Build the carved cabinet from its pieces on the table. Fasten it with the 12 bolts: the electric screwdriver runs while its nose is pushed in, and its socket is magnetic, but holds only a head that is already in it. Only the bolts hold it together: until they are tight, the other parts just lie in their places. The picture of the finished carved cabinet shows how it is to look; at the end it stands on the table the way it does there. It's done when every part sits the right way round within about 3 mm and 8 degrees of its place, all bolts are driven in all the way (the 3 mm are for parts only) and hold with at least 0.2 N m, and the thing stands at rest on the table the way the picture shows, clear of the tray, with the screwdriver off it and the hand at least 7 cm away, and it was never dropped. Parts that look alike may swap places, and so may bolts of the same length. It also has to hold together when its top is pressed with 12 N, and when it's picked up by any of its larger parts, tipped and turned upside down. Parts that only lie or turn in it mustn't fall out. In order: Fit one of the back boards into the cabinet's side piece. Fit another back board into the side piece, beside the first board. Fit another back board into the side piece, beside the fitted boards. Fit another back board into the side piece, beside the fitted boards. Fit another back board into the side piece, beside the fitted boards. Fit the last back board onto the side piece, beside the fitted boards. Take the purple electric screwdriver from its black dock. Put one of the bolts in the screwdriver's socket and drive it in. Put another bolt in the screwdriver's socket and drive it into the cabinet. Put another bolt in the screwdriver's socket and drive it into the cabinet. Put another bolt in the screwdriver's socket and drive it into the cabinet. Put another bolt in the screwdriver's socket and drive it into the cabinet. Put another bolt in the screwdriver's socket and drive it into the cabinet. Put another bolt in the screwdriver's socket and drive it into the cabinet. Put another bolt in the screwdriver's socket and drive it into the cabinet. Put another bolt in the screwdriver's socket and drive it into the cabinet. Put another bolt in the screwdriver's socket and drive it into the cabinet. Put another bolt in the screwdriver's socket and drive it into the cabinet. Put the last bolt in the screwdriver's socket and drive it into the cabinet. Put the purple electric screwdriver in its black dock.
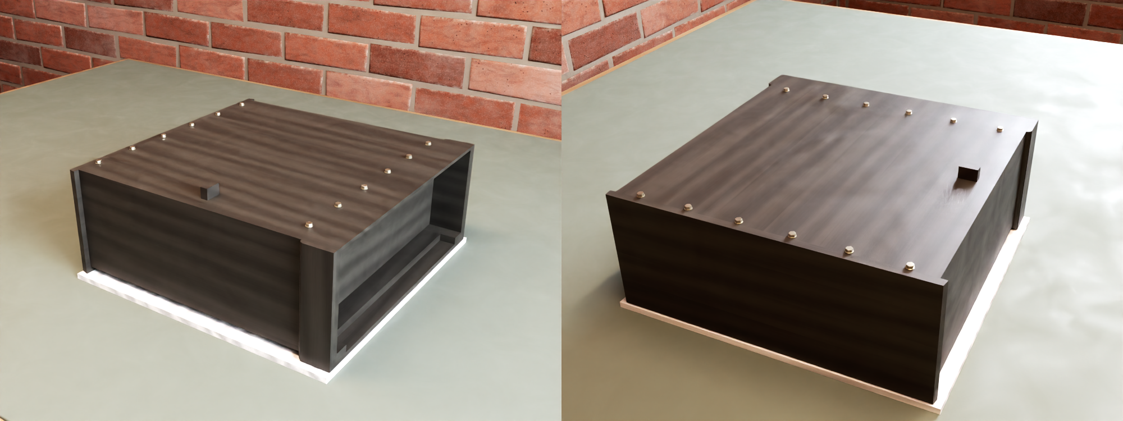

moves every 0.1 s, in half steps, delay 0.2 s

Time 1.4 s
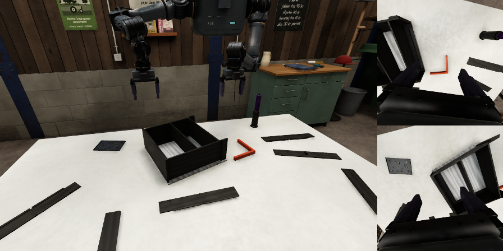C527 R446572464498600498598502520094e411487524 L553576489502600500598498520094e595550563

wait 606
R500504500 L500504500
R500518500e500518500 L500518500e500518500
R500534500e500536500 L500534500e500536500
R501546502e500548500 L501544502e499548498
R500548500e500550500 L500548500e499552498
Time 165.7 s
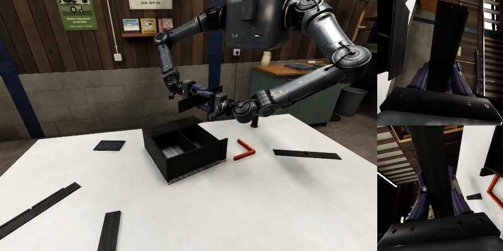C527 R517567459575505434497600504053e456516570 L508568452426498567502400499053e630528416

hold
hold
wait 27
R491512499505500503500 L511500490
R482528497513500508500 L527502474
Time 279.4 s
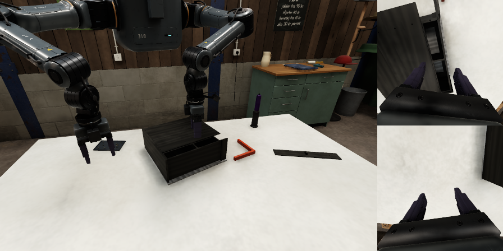C527 R421596383499600498586501550068e360493406 L505596424501600498512498401068e553495469

B517541431
B516538435
B513534442
B511530451
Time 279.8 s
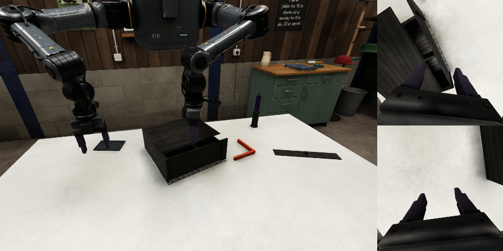C527 R412596396499600498596501529068e358493431 L503596416500600498489498401068e560495449

B509525460
B507519469
B504512480
B502505491
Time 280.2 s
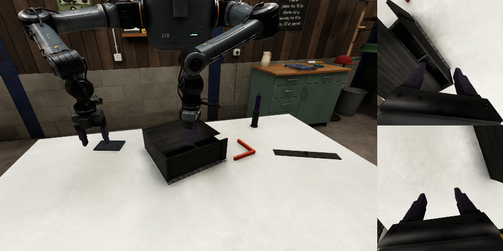C527 R408596405499600498599501514068e360493449 L501596411500600498473498404068e562495434

hold
hold
hold
hold
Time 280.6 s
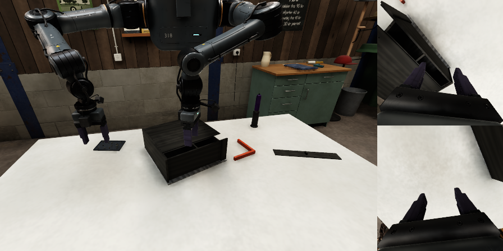C527 R406596407499600499599501510068e361493453 L500596409500600498470498405068e562495430

hold
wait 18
L502500499500500500466
L516504503
L535508510
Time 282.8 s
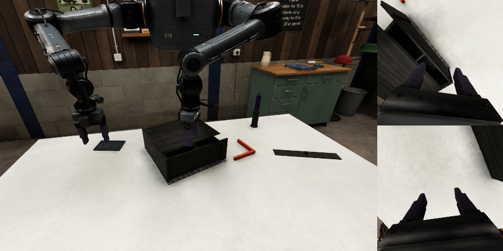C527 R406596407499600499599501510068e361493453 L500596410500600498470498405068e563495431

L556514516
L574518520500498500500
L588522524
L595524526500498500500
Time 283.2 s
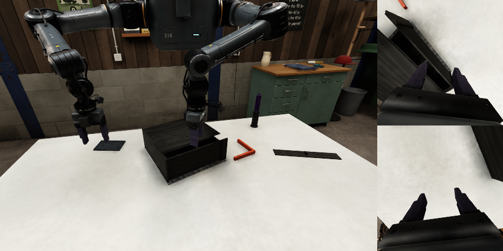C527 R406596407499600499599501510068e361493453 L507598411500600498470498405055e569495432

L597522525500496500500e582498532
L597522525500496500500
L597522525500496500500
L597522527
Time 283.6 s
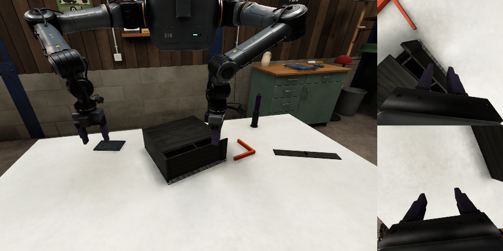C527 R406596407499600499599501510068e361493453 L525602417500600498471498404034e588496438

L597522525500496500500e570494549
L595524528
L595524528500496500500
L597524527500496500500
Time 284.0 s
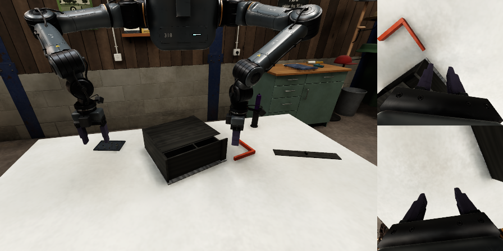C527 R406596407499600499599501510068e361493453 L549608423500600498475498403034e605496449

L597524527500496500500
L595524528500496500500
L595524526500496500500e547506567
L596524524500496500500
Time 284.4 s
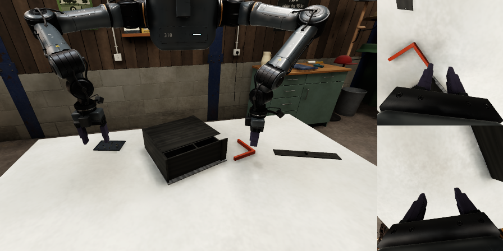C527 R406596407499600499599501510068e361493453 L571613430500600498478498403034e618496462

L598524525500496500500
L597522525500496500500
L595524526500496500500
L597526527500496500500
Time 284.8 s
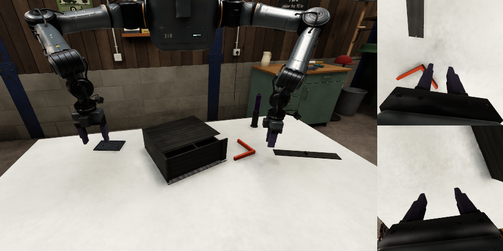C527 R406596407499600499599501510068e361493453 L593618436500600498480498402034e627497477

L599524527498496501500
L599522527500496500500
L597522525500496500500
L594526524
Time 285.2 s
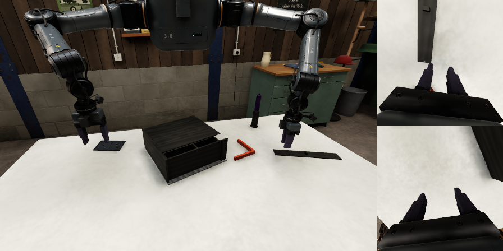C527 R406596407499600499599501510068e361493453 L614624442499600498483497401034e631497487

L590534525499498498500
L585538523499496498500
L564538517
L542534512
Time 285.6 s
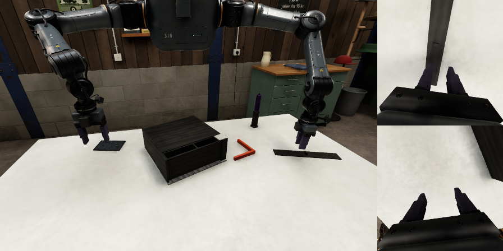C527 R407596407499600499599501510068e361493453 L636630448499600498486498401034e632499491

L518530505
L504524501
L500518500
L502514499
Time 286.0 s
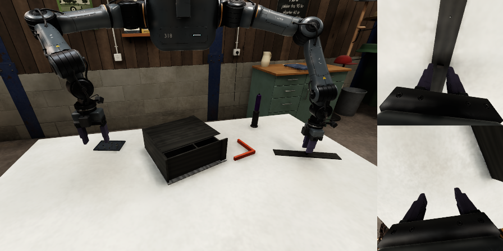C527 R406596407499600499599501510068e361493453 L646638451499600498487498401034e630505488

L500512500
L499510498
L500506500
L500504500
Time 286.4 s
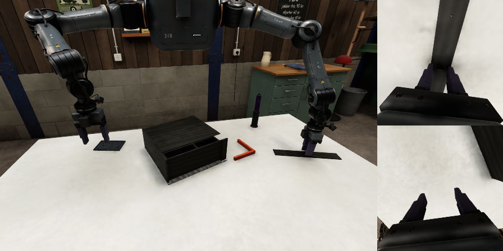C527 R406596407499600499599501510068e361493453 L646642451500600497487497401034e629507487

L501504502
hold
hold
hold
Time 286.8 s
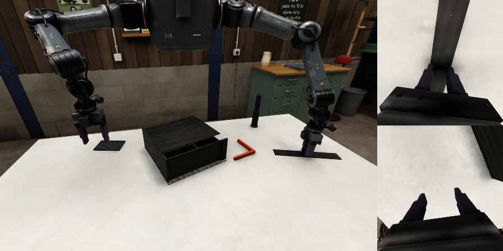C527 R406596407499600499599501510068e361493453 L646643450500600497487497401034e628508486

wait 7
L500500500500500500466
hold
hold
hold
hold
hold
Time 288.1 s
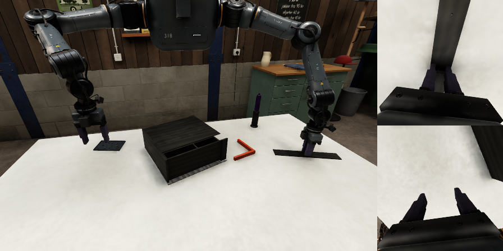C527 R406596407499600499599501510068e361493453 L646643451500600497487497401018e628508486

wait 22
L500492500
L500474500
L500450500
L502428499500498500500
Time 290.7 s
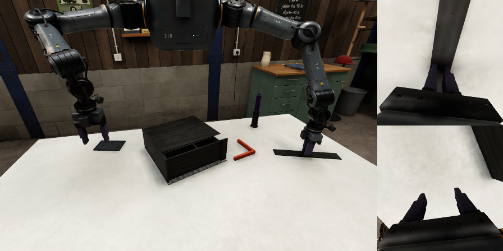C527 R406596407499600499599501510068e361493453 L646643451500600497487497401017e629508487

L500412500501496502500
L493402498501494502500
L480400496500490500500
L460406494500488500500
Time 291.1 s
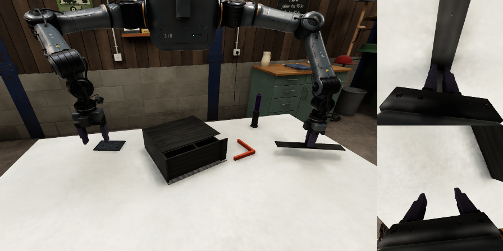C527 R406596407499600499599501510068e361493453 L646630451500600497488497401017e634497495

L442420489500488500500
L424438485498486501500
L408458483498486501500
L400478484500486500500
